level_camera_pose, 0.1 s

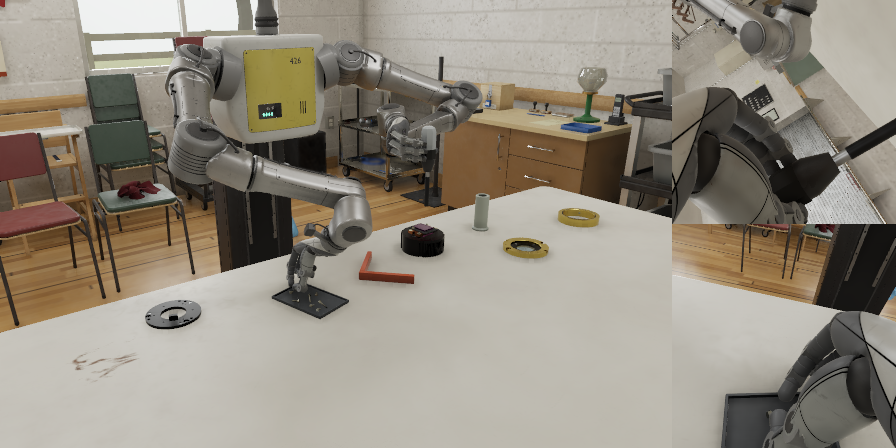R -107 566 1122, -37 91 -17, -42 0 91, 2, tips 18 38 122, 19 64 124, 7 47 80, -11 43 72. L 209 294 1278, 69 12 -71, 72 -3 70, 27, tips 15 -28 134, 25 -70 135, 7 -71 135, -11 -71 131. Base. Camera 583, -1 35 94, 100 2 0
R473641531463591483458500591002t500500500i500500500m500500500r500500500 L552574569569512429572497570027t500500500i500500500m500500500r500500500 B500500500

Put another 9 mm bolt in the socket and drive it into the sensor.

R473644530462591484459500591002r500500499 L552573570569512429572498570012t495469489i498517494m500507498r500504499
